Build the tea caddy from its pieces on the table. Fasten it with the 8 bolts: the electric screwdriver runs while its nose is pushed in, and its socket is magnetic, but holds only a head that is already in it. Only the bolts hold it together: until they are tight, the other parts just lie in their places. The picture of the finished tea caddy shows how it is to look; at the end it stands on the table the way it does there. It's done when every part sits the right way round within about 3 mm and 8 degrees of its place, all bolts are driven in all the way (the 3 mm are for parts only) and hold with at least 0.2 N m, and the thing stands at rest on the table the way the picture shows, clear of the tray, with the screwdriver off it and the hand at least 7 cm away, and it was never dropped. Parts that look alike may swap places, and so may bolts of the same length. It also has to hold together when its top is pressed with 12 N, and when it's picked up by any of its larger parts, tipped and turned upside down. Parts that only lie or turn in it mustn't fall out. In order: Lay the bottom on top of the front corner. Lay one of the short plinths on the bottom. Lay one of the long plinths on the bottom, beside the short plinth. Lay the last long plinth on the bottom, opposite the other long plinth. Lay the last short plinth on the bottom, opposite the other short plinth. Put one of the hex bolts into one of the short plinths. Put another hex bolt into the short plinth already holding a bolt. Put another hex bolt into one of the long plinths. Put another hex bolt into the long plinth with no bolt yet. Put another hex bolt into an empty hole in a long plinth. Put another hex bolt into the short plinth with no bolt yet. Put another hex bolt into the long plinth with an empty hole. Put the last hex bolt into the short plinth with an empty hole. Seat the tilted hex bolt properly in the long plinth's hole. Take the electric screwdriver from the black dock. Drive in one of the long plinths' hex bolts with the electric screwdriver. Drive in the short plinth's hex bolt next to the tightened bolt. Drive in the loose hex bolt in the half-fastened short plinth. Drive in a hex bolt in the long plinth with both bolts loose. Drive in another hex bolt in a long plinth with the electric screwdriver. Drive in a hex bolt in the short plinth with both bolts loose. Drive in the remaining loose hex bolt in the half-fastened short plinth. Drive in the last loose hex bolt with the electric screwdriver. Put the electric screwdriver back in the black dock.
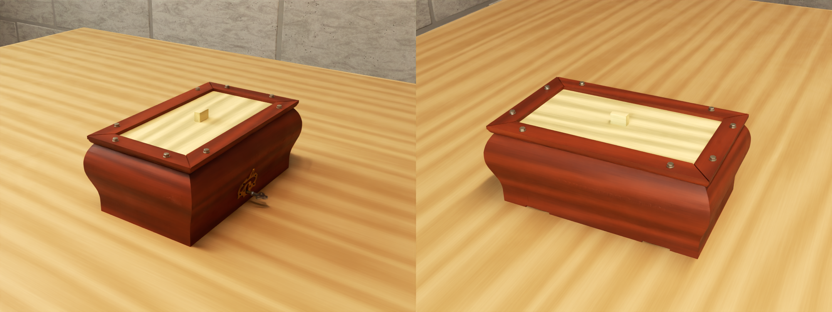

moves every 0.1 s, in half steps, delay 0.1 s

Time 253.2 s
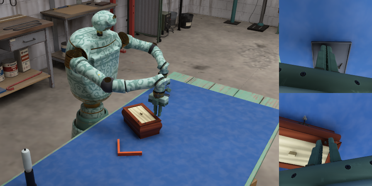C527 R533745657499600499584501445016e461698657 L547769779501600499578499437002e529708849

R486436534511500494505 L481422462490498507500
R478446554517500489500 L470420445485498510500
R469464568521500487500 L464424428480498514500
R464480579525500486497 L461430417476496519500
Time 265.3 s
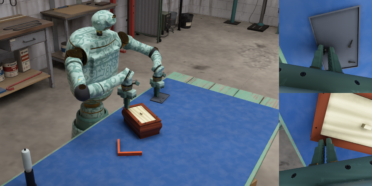C527 R487746677500600501583501445006e428700635 L537772768501600500562499421013e531714840

L500502500
hold
hold
R500500500 L500504500
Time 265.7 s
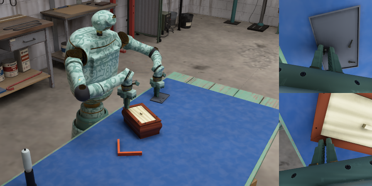C527 R487747677500600501584501445006e428701635 L537772768500600500562500421014e531714840

hold
R500502500
R500502500
R500504500 L499502501
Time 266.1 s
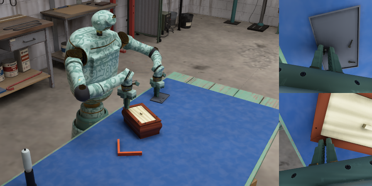C527 R487747677500600501583501445006e428701635 L537772768500600500562500421014e531714840

hold
R500502500
R499502501 L500504500
R499502501
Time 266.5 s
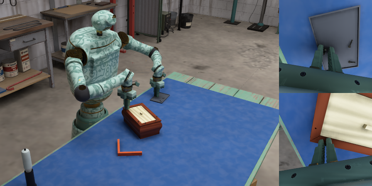C527 R487748677500600501583501445006e428701635 L537772768501600500562499421014e531713840

R501502501
R501502501 L500504500499500499496
R500502500
R500504500 L501502499499500499497
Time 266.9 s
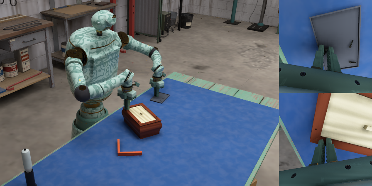C527 R487748677500600501584501445006e428702636 L537772769501600499562499421010e531713840

L501502499500500500500
R500504500 L503502497500500500497
hold
hold
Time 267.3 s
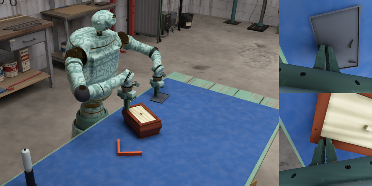C527 R487748677500600501583500445006e428702636 L537772768500600500562500421006e531713840

L500504500499500499506
hold
hold
hold
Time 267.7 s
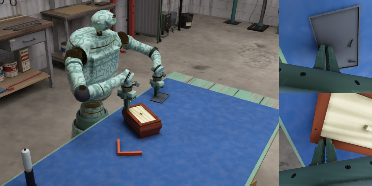C527 R487748677500600501583500445006e428702636 L537772768501600499561499421005e531713840

hold
hold
hold
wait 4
Re510414482 Le516476498
